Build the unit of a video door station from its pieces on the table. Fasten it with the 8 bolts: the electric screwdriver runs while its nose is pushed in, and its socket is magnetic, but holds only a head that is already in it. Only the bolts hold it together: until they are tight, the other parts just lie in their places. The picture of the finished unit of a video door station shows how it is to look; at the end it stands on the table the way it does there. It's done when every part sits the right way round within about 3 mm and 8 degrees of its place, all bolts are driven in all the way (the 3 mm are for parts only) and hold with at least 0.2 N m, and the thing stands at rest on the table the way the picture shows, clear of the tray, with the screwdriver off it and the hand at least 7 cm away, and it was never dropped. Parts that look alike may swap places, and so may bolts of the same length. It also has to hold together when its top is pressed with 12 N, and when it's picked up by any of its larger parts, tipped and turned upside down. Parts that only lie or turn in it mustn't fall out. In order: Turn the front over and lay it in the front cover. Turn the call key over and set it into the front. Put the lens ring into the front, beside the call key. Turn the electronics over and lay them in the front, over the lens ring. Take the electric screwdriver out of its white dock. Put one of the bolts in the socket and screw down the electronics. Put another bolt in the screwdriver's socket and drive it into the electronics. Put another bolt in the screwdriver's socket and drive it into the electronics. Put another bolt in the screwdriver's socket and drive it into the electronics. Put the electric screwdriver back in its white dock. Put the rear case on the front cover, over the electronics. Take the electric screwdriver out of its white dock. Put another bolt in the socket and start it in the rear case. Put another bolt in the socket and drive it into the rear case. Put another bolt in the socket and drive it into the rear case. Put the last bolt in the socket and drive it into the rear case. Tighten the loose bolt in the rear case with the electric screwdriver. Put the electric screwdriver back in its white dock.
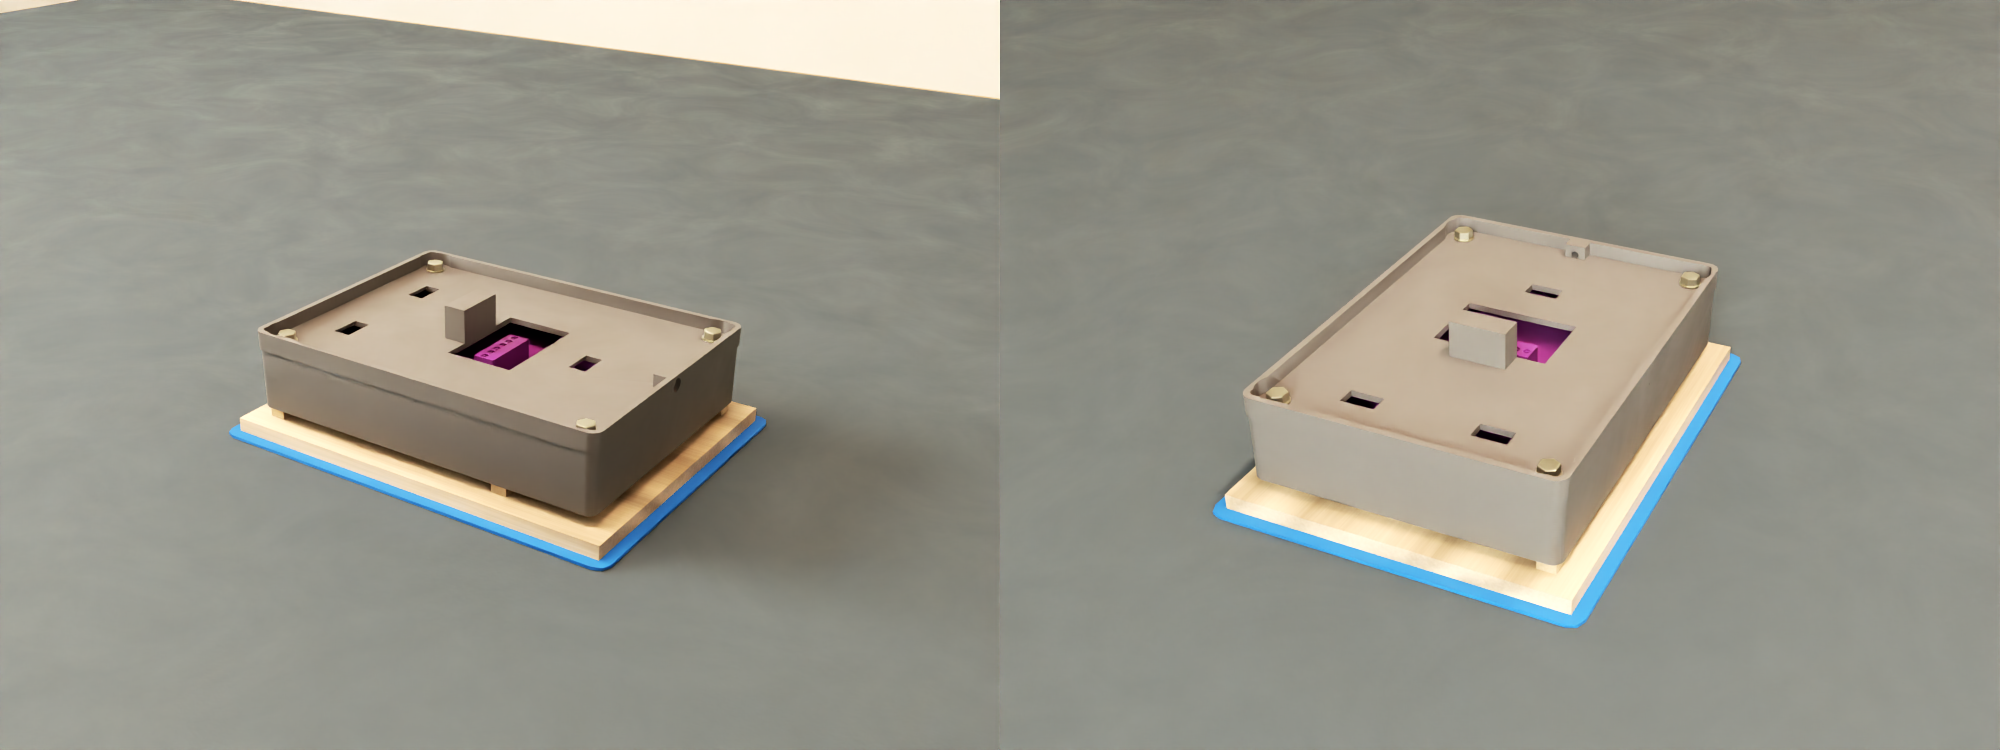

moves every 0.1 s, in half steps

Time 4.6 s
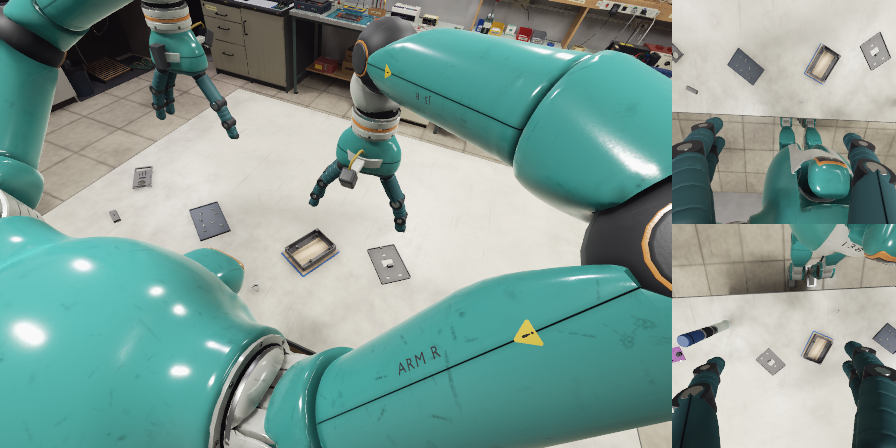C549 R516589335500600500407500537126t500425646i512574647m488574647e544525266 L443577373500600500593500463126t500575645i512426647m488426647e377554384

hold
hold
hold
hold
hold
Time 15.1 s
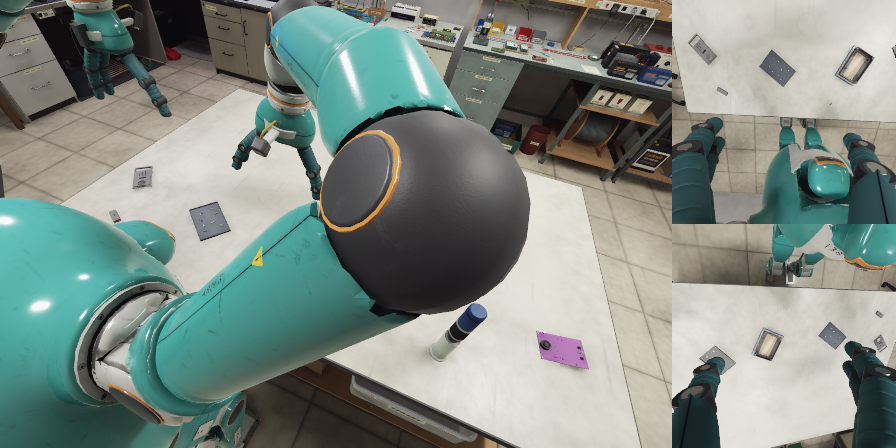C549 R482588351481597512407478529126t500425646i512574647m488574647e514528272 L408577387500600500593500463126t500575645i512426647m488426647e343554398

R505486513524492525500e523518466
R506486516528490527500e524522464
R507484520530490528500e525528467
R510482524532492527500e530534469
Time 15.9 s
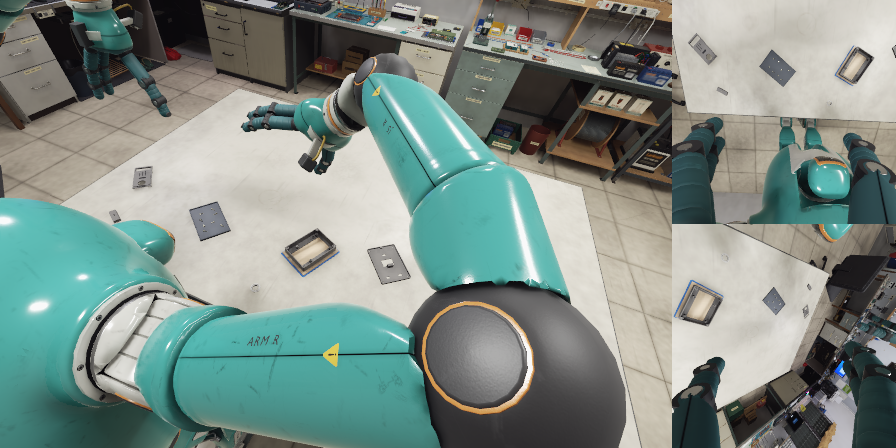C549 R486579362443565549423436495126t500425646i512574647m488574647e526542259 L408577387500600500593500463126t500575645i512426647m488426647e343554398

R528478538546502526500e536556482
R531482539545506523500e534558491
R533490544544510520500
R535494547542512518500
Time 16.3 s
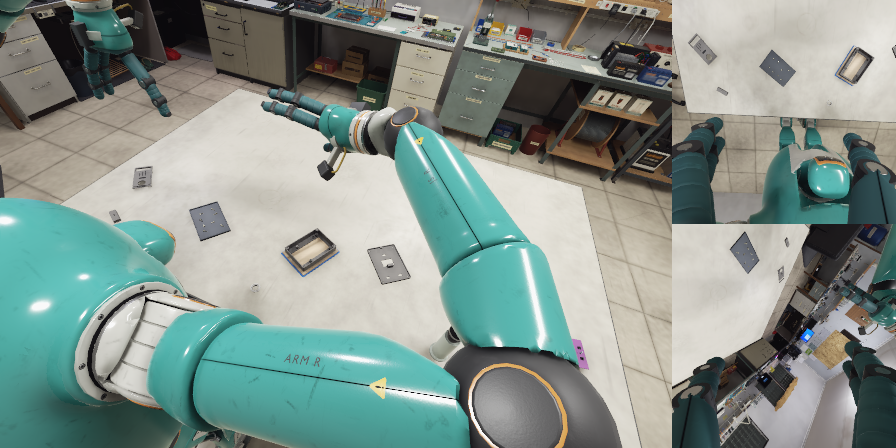C549 R492574371436534569434429475126t500425646i512574647m488574647e534555256 L408577387500600500593500463126t500575645i512426647m488426647e343554398

R533508551537514515500
R530520554531518513500
R524532558524520510500e529560529
R517516548519522506500e518536525
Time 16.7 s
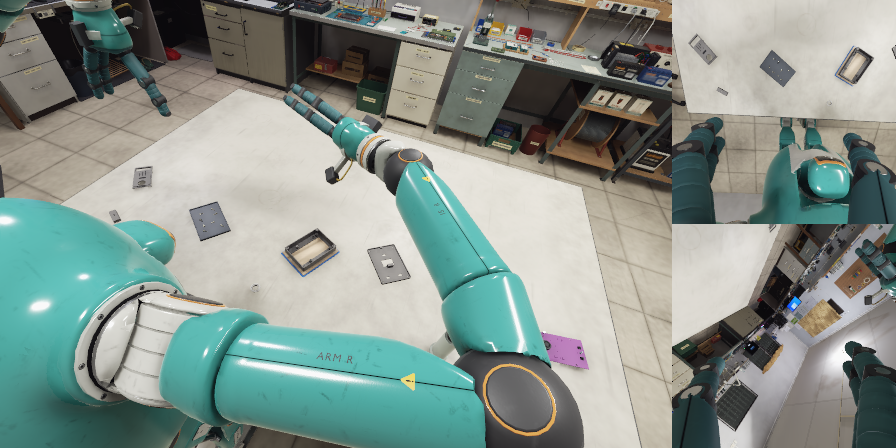C549 R499577383443510582438430466126t500425646i512574647m488574647e541568261 L408577387500600500593500463126t500575645i512426647m488426647e343554398

R507468525514522502500
R500428496511522500500
R496422479506520500500
R492426477504518500500e467440465
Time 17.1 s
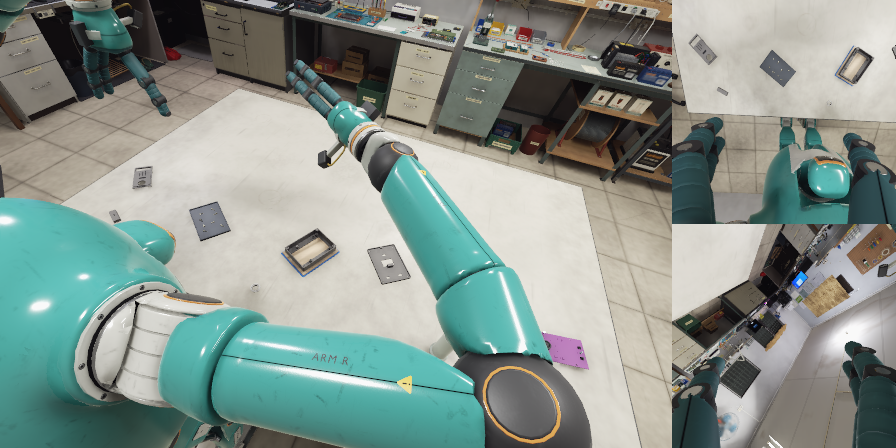C549 R500566384457502590433432470126t500425646i512574647m488574647e538562258 L408577387500600500593500463126t500575645i512426647m488426647e343553398

R490434478503518497500
R487444475500516496500
R483458473495516496500
R479466472493516495500
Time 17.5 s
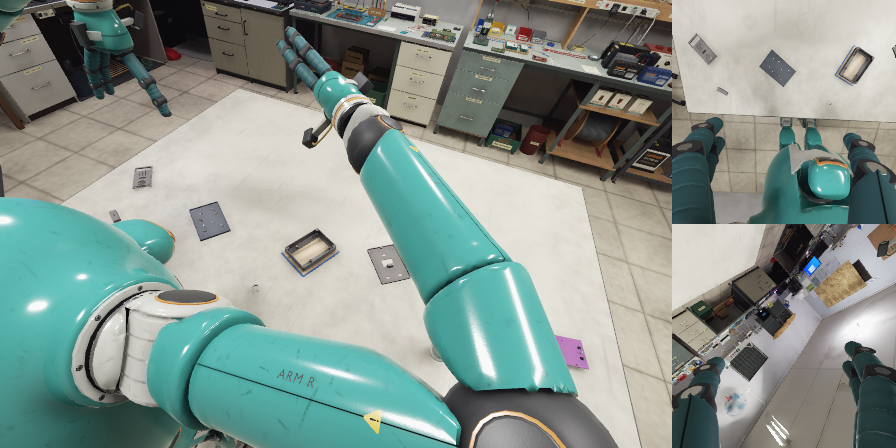C549 R497553379469504595428434479126t500425646i512574647m488574647e530552250 L408577387500600500593500463126t500575645i512426647m488426647e343553397

R481480473489516495500e447452465
R514502482482524497500e461466475
R569532496471538501500e488494488
R608556506466542508500e517518507
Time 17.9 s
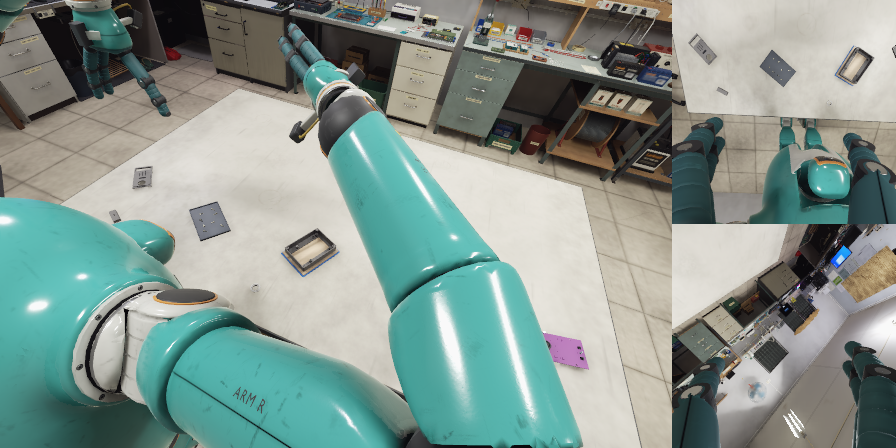C549 R502554375488517598425434503126t500425646i512574647m488574647e523546245 L408577387500600500593500463126t500575645i512426647m488426647e343553398

R621580507463540511500e533532520
R612586497461536510500e535532521
R594590487457532510500
R580592479454528511500e530532526
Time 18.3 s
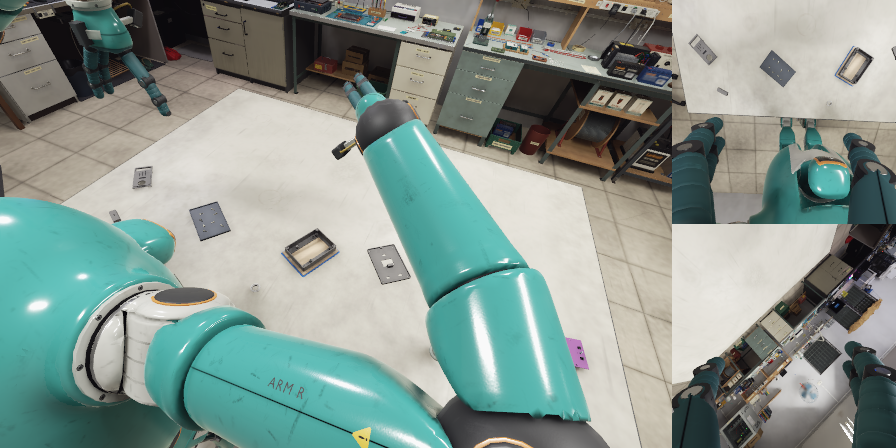C549 R527573375511545588436435541126t500425646i512574647m488574647e530552249 L408577387500600500593500463126t500575645i512426647m488426647e342553397

R565598473454522511500
R553592468455518509500
R540582462455514509500
R526580459456510512500
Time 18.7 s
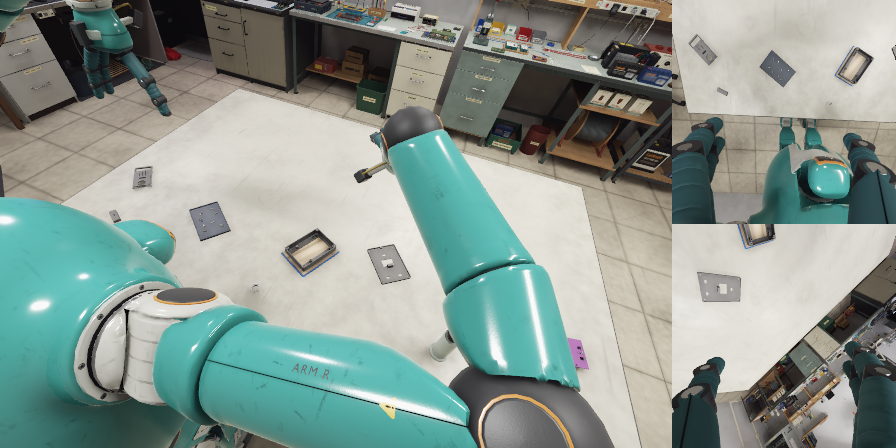C549 R539594367517573566448450569126t500425646i512574647m488574647e535558255 L408577387500600500593500463126t500575645i512426647m488426647e343553398

R519574456456508512500
R513566458459506511500
R507558457461504510500e517524527
R503550458464500509500
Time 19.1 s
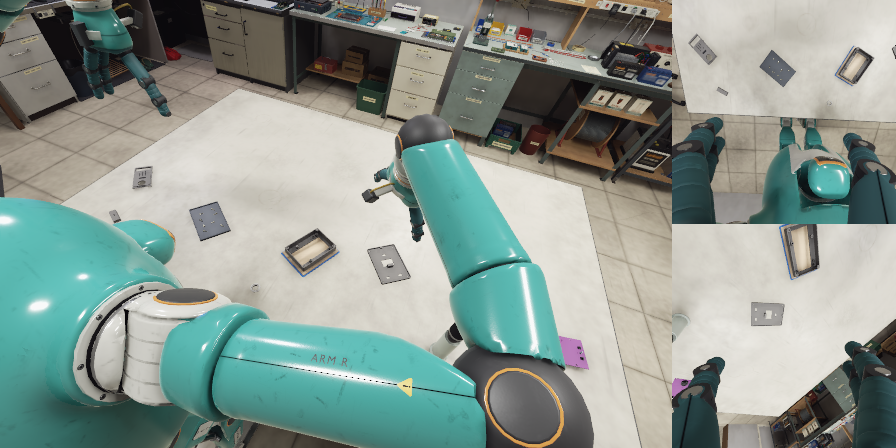C549 R542609357512591539455470584126t500425646i512574647m488574647e539564260 L408577387500600500593500463126t500575645i512426647m488426647e343553398

R499538461466498508500
R498540462468498510500
R498530469473498508500
R495524470475498507500
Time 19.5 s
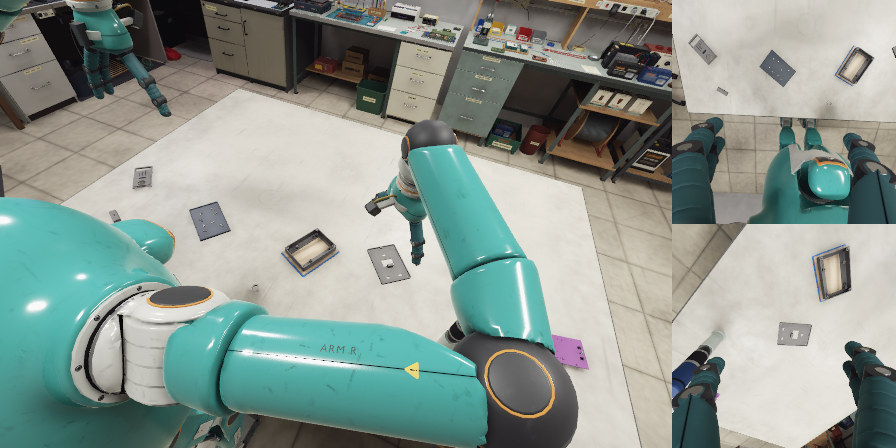C549 R541617349506598518455487588126t500425646i512574647m488574647e541567264 L408577387500600500593500463126t500575645i512426647m488426647e343553397

R496518474478498506500
R496512479481498505500e505504515
R496510483485498505500 Le501502503
R496506488490498504500
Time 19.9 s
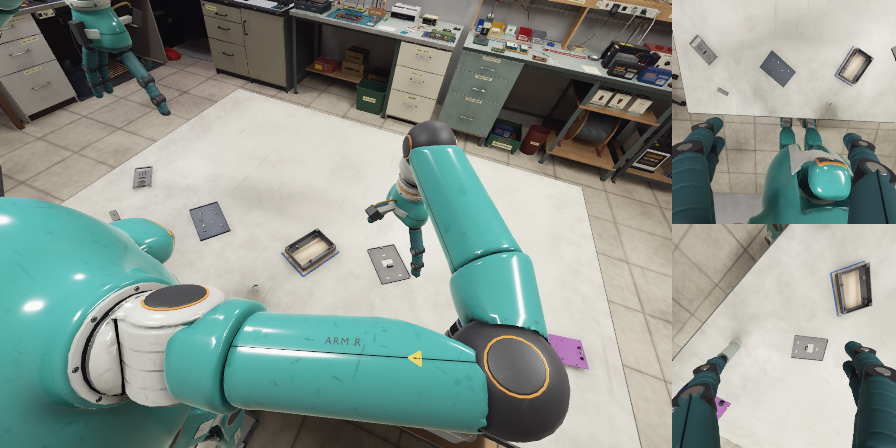C549 R540620343502600504454497589126t500425646i512574647m488574647e542568267 L408576387501600500593500462126t500575645i512426647m488426647e342552397

R498512490492498503500
R502494496498500499500
hold
hold
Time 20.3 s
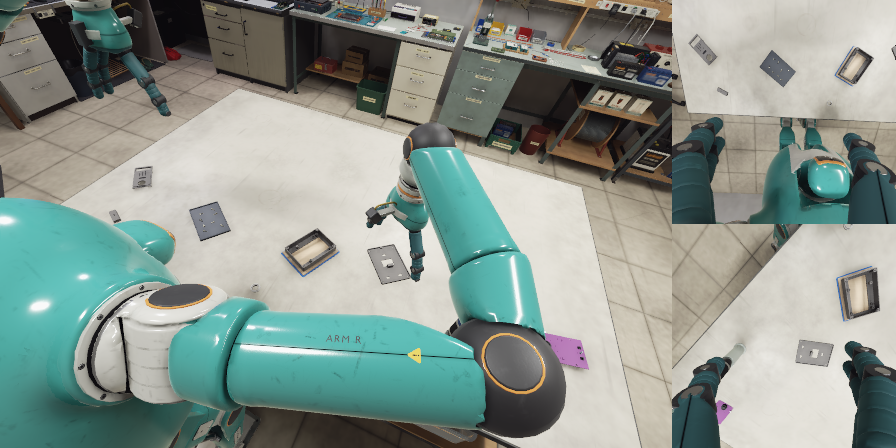C549 R540621342500600500453500588126t500425646i512574647m488574647e543569268 L408577387500600500593500463126t500575645i512426647m488426647e343553398

hold
hold
hold
hold
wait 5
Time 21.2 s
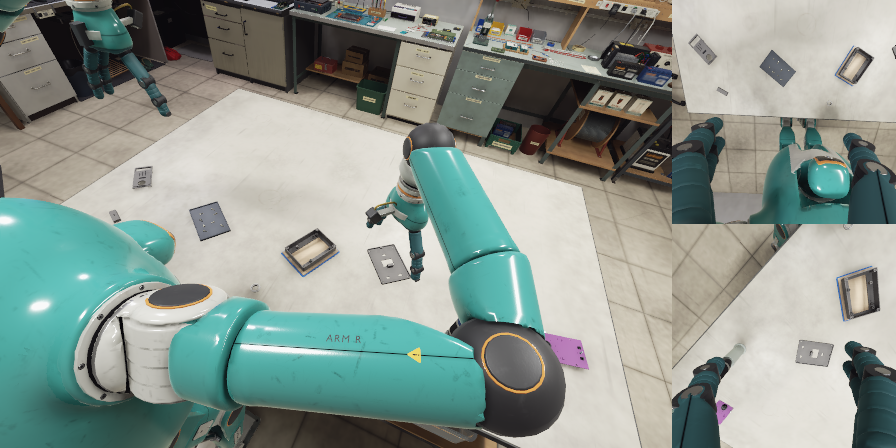C549 R540621342500600500453500588126t500425646i512574647m488574647e543569268 L408577387500600500593500463126t500575645i512426647m488426647e343553398

L502502496498500499500
L501504492494498500500
L501508487489496500500
L502510484486496498500
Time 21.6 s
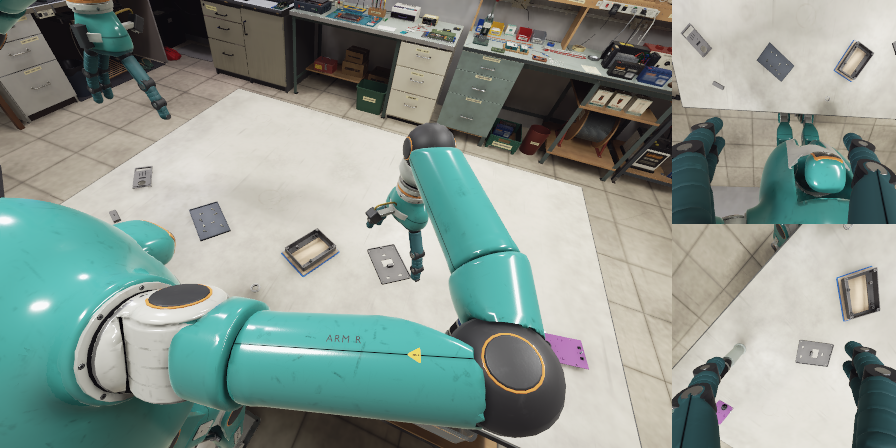C549 R540621342500600500453500588126t500425646i512574647m488574647e543569268 L408578385501600494593497464126t500575645i512426647m488426647e343554398

L502510479484494498500e489504500
L502512475479494498500
L502512468475492498500
L504512465470488498500e487510501
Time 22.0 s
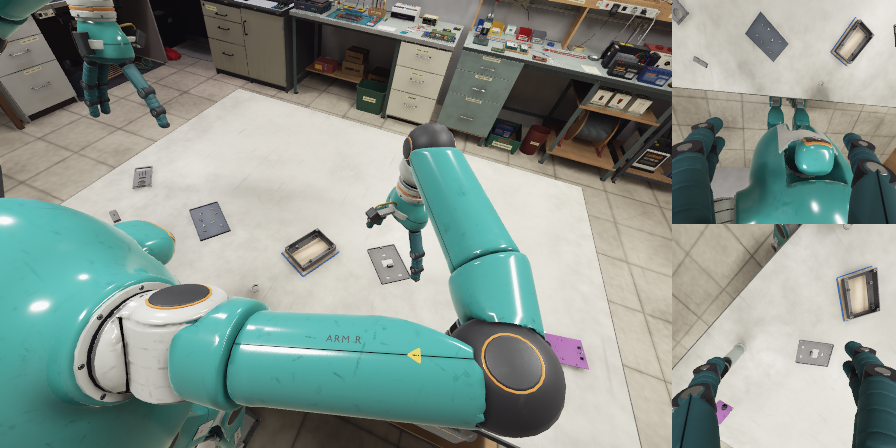C549 R540621342500600500453500588126t500425646i512574647m488574647e543569268 L409581378503597478595490471126t500575645i512426647m488426647e341556399

L504508460468486499500
L503506456463484500500e485512500
L504504454458482502500
L507496453454480502500e482514501
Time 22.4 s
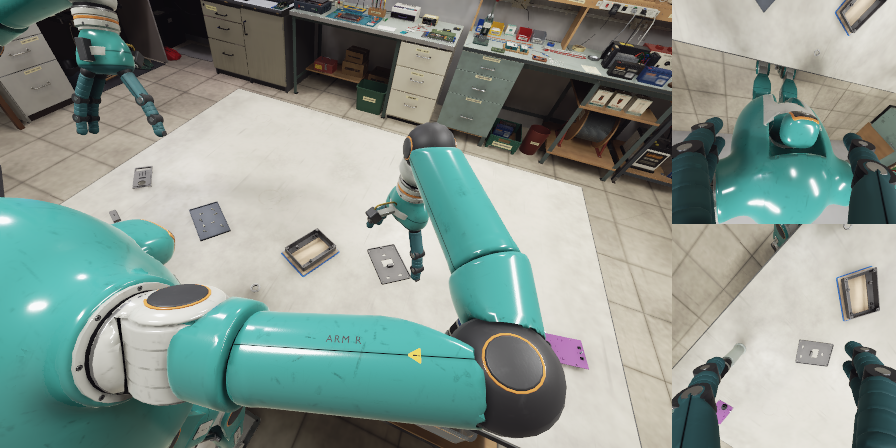C549 R540621342500600500453500588126t500425646i512574647m488574647e542569268 L410581368507587451598485487126t500575645i512426647m488426647e338559399

L509490452450476505500
L511478453448474506500e480516500
L511470457444472509500
L515464463438468513500e477520499
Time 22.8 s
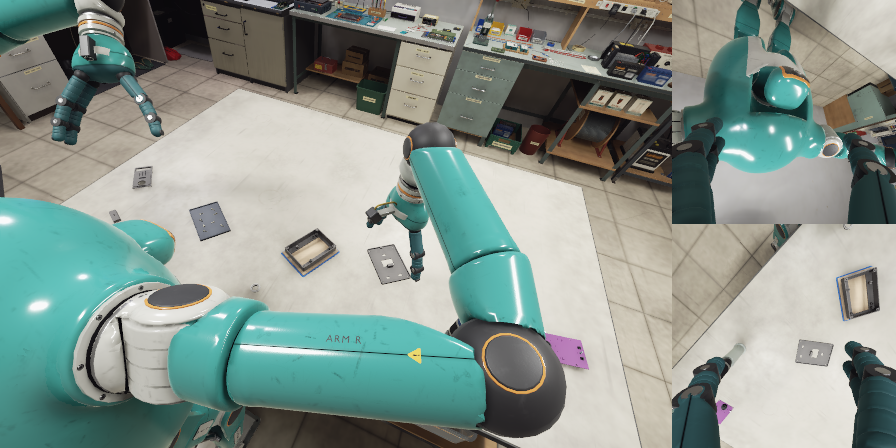C549 R540621342500600500453500588126t500425646i512574647m488574647e542569268 L413575357516562423599491513126t500575645i512426647m488426647e333562399

L520458474435466516500
L526448485431464519500e475520498
L529444499427464524500
L532442516424462527500e472522495
